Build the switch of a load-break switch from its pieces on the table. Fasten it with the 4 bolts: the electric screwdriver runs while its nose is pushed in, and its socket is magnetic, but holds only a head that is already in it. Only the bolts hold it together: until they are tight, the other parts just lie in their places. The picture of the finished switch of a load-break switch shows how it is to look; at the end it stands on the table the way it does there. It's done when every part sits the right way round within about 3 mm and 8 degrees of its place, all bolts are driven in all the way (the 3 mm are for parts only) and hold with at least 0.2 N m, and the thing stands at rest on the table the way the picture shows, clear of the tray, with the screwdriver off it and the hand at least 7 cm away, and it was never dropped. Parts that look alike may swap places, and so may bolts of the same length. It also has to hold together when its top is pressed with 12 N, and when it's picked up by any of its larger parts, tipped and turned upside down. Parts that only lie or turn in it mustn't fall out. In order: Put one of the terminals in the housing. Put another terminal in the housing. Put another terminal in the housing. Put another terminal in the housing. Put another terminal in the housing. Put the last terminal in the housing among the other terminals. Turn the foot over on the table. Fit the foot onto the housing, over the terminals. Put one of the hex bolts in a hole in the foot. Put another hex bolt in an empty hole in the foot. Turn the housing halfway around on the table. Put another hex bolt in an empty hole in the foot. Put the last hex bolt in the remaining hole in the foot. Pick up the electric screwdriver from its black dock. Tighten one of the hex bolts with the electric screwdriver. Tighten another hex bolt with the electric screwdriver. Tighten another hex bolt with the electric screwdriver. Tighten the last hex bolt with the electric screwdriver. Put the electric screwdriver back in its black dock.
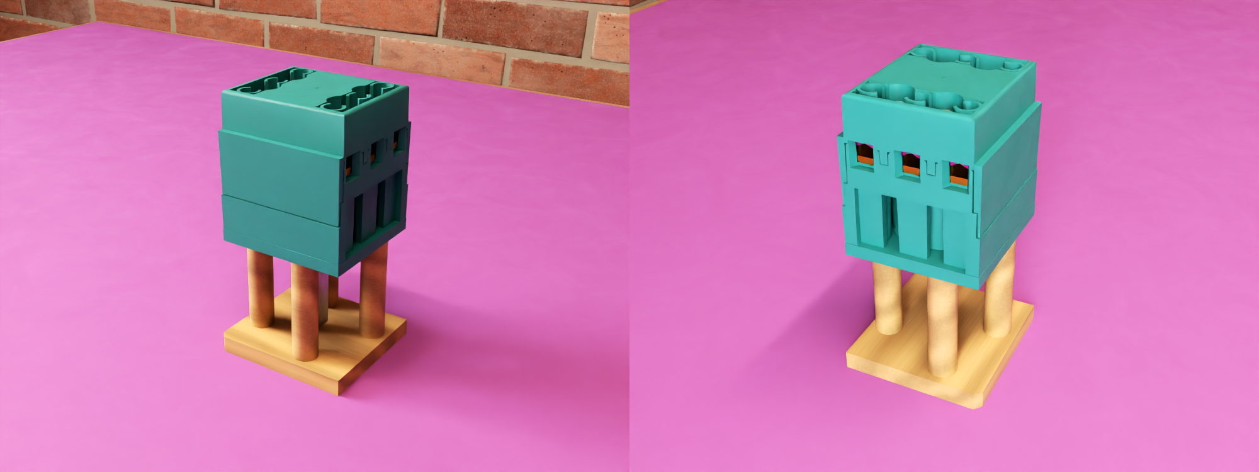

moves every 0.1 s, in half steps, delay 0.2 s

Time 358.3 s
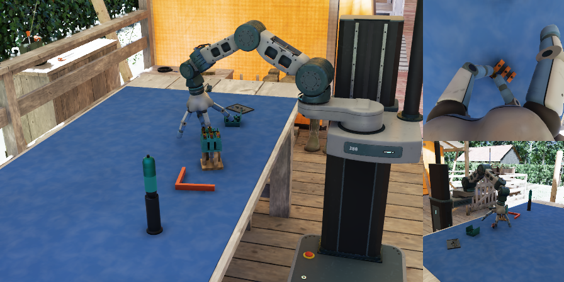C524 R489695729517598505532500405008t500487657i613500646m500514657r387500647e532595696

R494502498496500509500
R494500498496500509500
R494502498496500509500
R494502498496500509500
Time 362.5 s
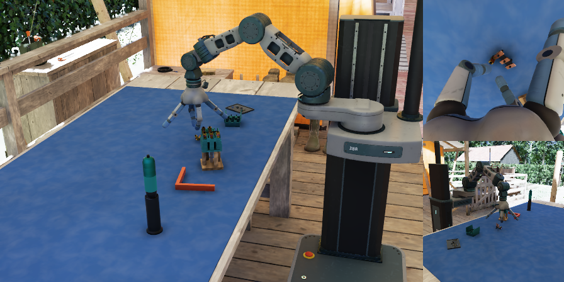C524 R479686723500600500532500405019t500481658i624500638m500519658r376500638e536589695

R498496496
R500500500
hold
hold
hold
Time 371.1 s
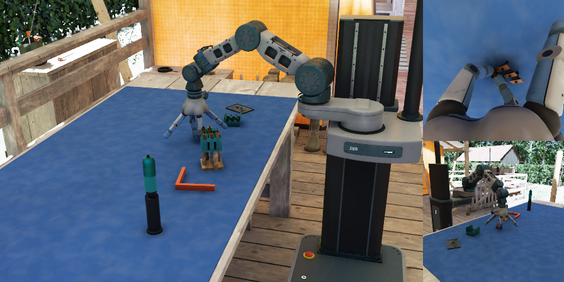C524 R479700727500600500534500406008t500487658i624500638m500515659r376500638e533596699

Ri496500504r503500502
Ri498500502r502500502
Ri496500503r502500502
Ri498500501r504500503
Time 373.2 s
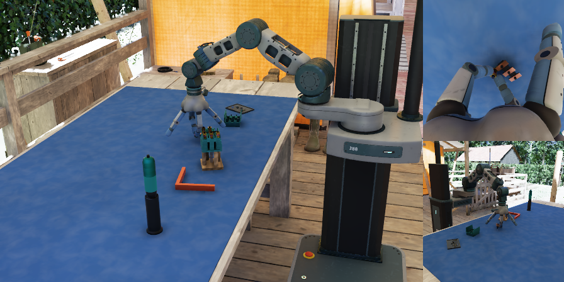C524 R479696726500600500534500406008t500487657i616500645m500514657r384500645e534594698

Ri493500505r505500504
Rm500487493r507500505
Ri495500503r505500503
Rr502500501
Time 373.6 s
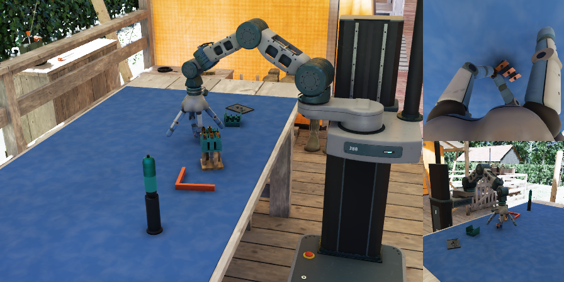C524 R479696726500600500534500406006t500488657i609500650m500513657r387500648e534594698

Ri496500502r503500502
Ri496500502r505500503
Ri496500502
Ri496500502r502500501
R500494500t500508496i496500502r502500501
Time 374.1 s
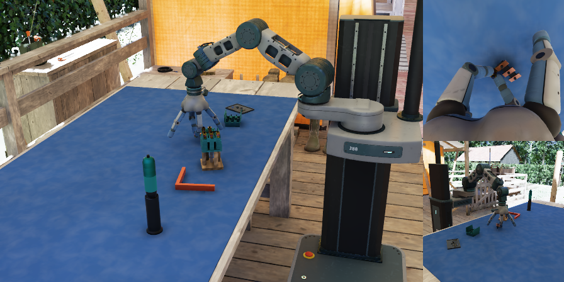C524 R479696726500600500534500406006t500488657i603500653m500513657r394500652e534594698

R501486498r502500501
R500472500i497500501r503500501
R497456501r503500501
R496438502r503500501
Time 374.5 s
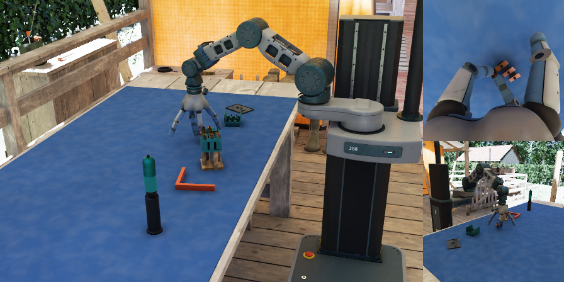C524 R479695726500600500534500406006t500488657i599500655m500513657r397500653e534593698

R499420502r504500502
R502408501500502500500
R503404499500504500500
R506404487500514500500
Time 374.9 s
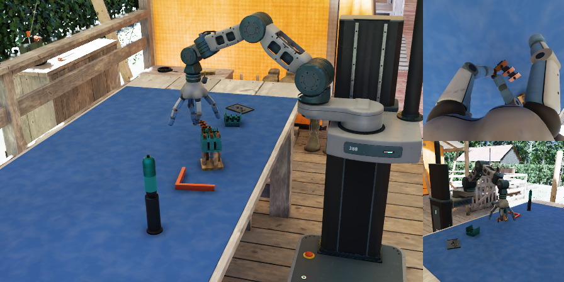C524 R479681727500600500534500406006t500488657i598500656m500513657r401500655e537588697

R514404468500532500500
R520418446500552500500
R523444424499572497500
R524470410499586497500
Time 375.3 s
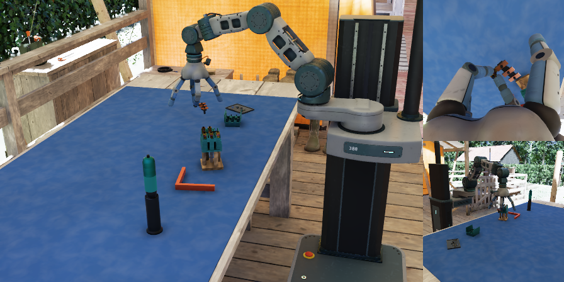C524 R481661723498600500518501402006t500488657i598500656m500513657r402500656e543580692

R525486406498592499500
R528494405498594499500
R528500405498594499500
R530502402499594497500
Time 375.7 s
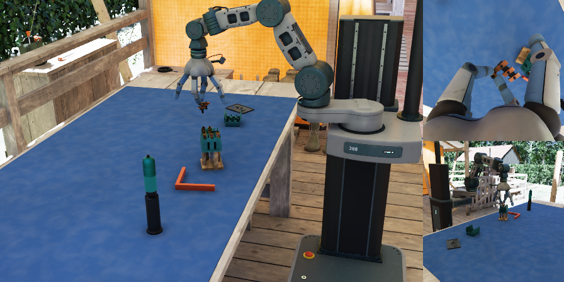C524 R486655705499600501458500409006t500488657i598500656m500513657r403500656e550571678

R533500401498594499500
R532498410498588499500
R527500424498578499500
R517508446499558497500
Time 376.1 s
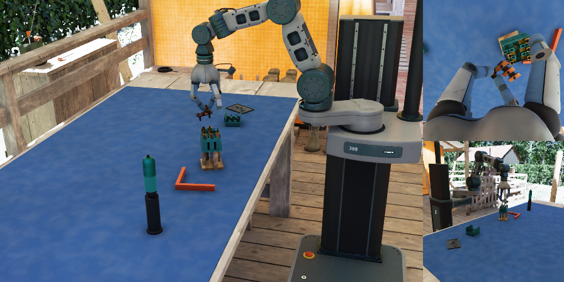C524 R492655685499600501411500455006t500488657i598500656m500513657r403500656e557567664

R508518470501534498500
R502520489500514500500
R499510497
hold
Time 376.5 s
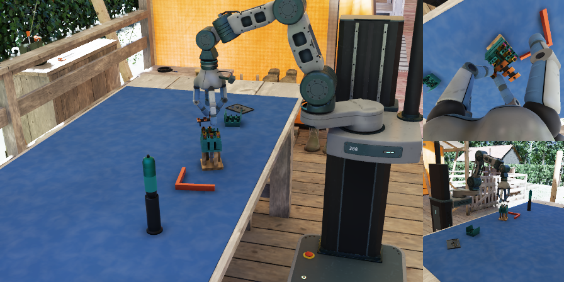C524 R496657675500600501401500490006t500488657i598500656m500513657r403500656e560565656

hold
hold
hold
hold
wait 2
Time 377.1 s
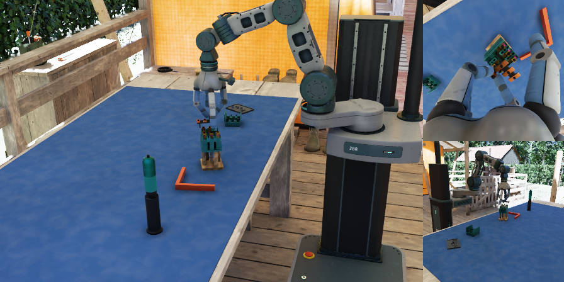C524 R495658675500600501401500490006t500488657i598500656m500513657r403500656e560565656

hold
hold
hold
hold
Rm500486493
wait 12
Rm500486492
hold
hold
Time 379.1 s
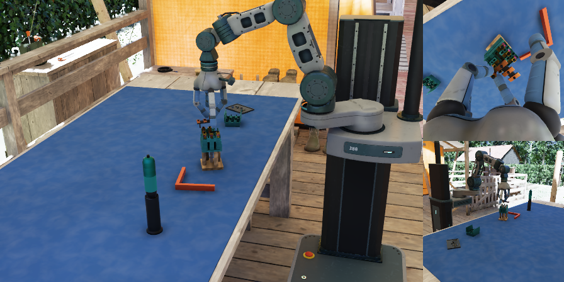C524 R495658675500600501401500490006t500488657i598500656m500513657r403500656e560565656

hold
Rt500507496
hold
R503502499501500503500
R515508503500500514500
R529516503500502529500
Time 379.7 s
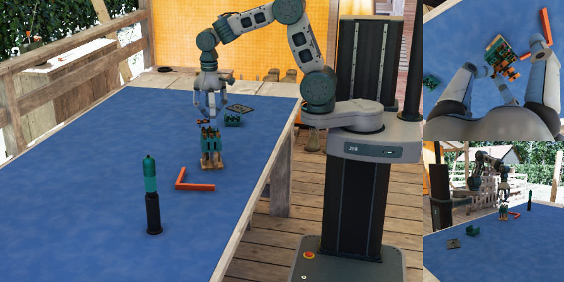C524 R495658675500600501401500490006t500487657i598500656m500513657r403500656e560565656

R537520503501502534500m500487493
R534522499502500533500
R522522500503500521500
R510520499501500510500
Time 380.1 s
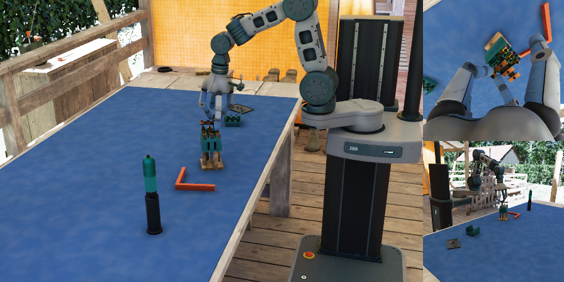C524 R500661676484599501402484491006t500487657i598500656m500513657r403500656e570562654

hold
R500504500
hold
hold
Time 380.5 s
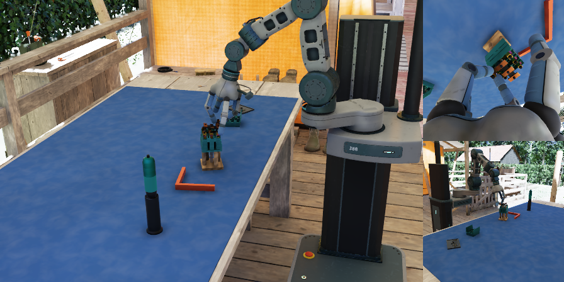C524 R502665675474596502404474490006t500487657i598500656m500513657r403500656e574561652

hold
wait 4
Rt500508497
hold
hold
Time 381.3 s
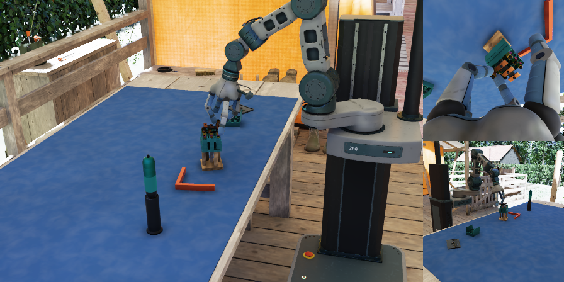C524 R502665675474597502404474490006t500487657i598500656m500513657r403500656e574561652

Rt500508496
hold
hold
hold
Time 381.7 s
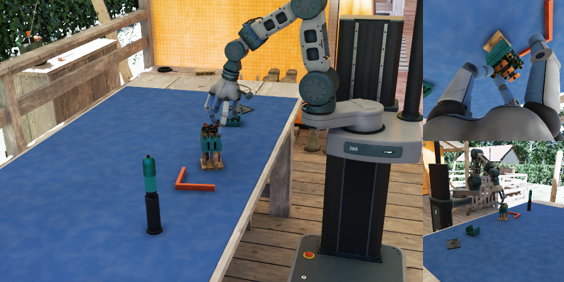C524 R502665675474597502404474490006t500487657i598500656m500513657r403500656e574561652

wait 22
R500500500
R497504501497502501500
R494508501494502501500
R494510501
R496510502
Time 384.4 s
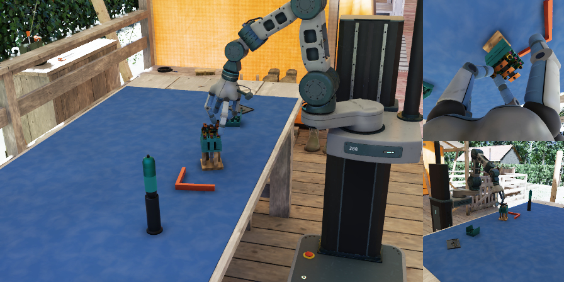C524 R502666675474596501404474491006t500487657i598500656m500513657r403500656e574561653

R497508501
R497508501
R502506501
R506502502
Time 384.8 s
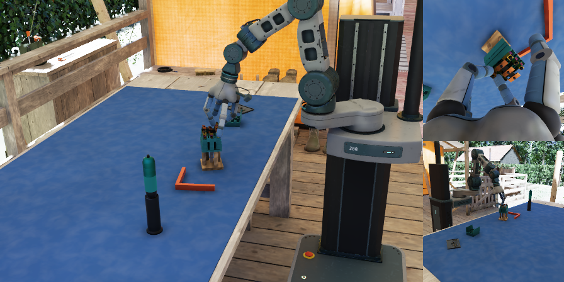C524 R501668676474596500404474492006t500487657i598500656m500513657r403500656e572562654

R503500502501500491500
R496498499501500481500
R492500497502500475500
R492500497502500475500
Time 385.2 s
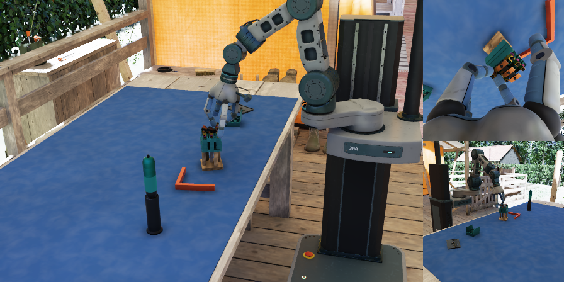C524 R502668676477597500403477492006t500487657i598500656m500513657r403500656e571562654

R493500500503500478500
R493500500502500479500
R494502501502500487500
R497502501500500493500
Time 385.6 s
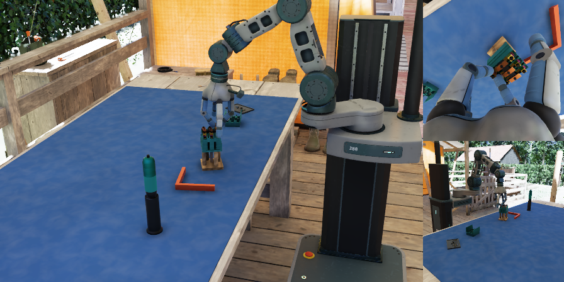C524 R501668676494600502401494492006t500487657i598500656m500513657r403500656e563564655

R498502499m500488494
R498502496
hold
R499500497501500503500t500509495
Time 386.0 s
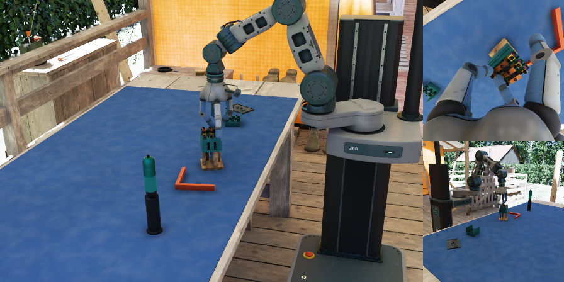C524 R500668676499600502400499492006t500487657i598500656m500512657r403500656e559566656

R500500500501500506500
R503502499
R503502499501500503500
R500502500499500502500
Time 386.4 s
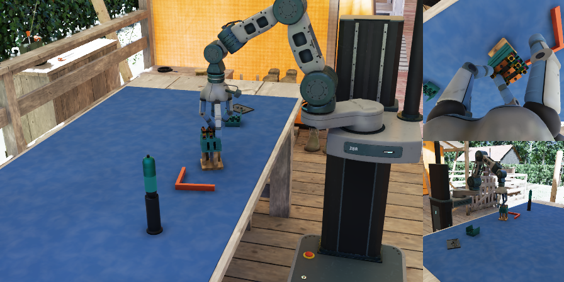C524 R500668676497600502400497492006t500487657i598500656m500512657r403500656e560565656

R498500499
Rm500489494
hold
hold
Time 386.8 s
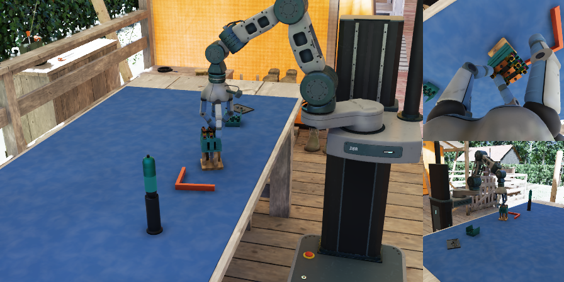C524 R500669676496600502400496492006t500487657i598500656m500512657r403500656e561565656

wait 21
Rm500490495
hold
hold
hold
hold
hold
Rt500510495
hold
hold
hold
hold
hold
hold
R500496500
R500490500
R500488500
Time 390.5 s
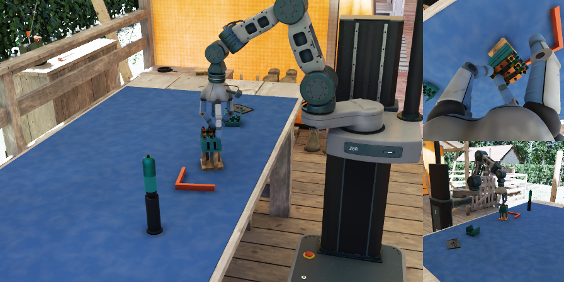C524 R500668676496600502400496492006t500487657i598500656m500513657r403500656e561565656

R500488500m500489494
R500482500m500487493
R502474501499498497500t500508496
R501470503499498494500
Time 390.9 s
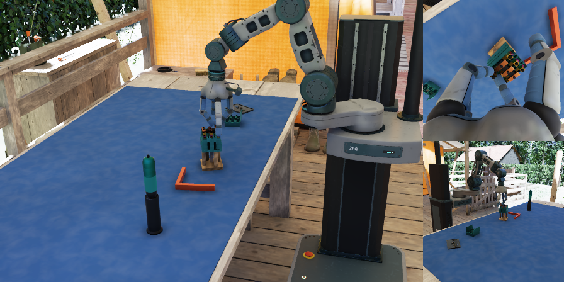C524 R500666675496600502400496492006t500488657i598500656m500514657r403500656e562565655

R499468502497498493500
R499478502
R500490500499500497500
hold
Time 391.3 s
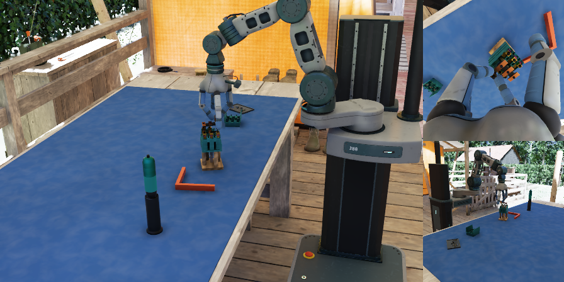C524 R500660676499600501400499490006t500488657i598500656m500514657r403500656e563564655

hold
hold
hold
hold
hold
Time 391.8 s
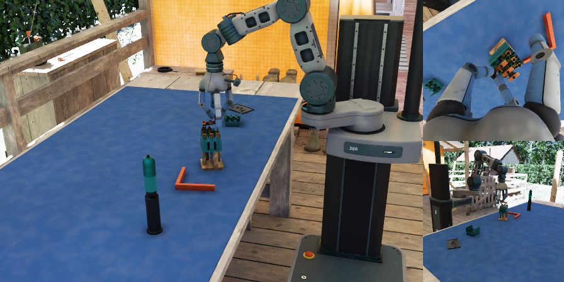C524 R500659676500600501400500490006t500488657i598500656m500514657r403500656e563564656

hold
hold
hold
hold
hold
Rm500486493
hold
Rt500507496
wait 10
Rm500486492
hold
hold
hold
Rm500487493
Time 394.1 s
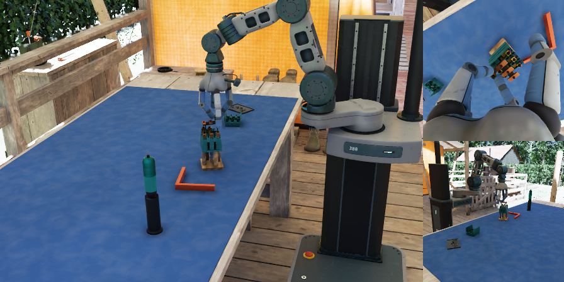C524 R500659676500600501400500490006t500488657i598500656m500513657r403500656e563564656

hold
R502500501501500503500
R506506502497500515500
R511510502494500530500
R515514503491500538500
R513516502491500538500
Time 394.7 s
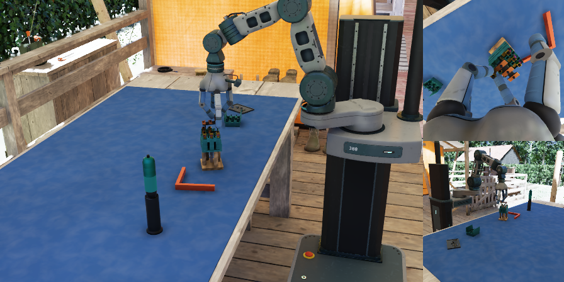C524 R500660676496600500401496490006t500488657i598500656m500513657r403500656e565563655

R507518500495500525500
R504518498497500512500
R501514498
R502506501
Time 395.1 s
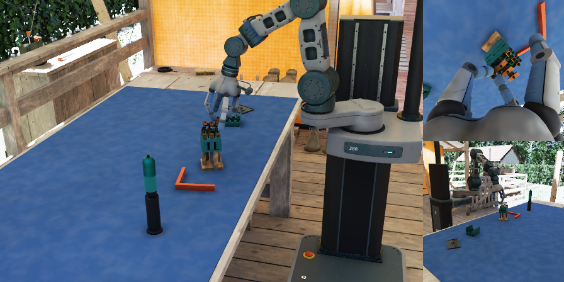C524 R502663676473596496404472491006t500488657i598500656m500513657r403500656e575561655

hold
hold
hold
hold
